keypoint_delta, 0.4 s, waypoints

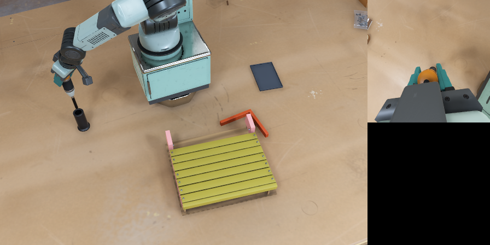R -452 956 962, -44 86 26, 52 1 85, 39. Camera 1219, -4 78 62, 100 5 0

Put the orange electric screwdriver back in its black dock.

R501545497504500508494500492
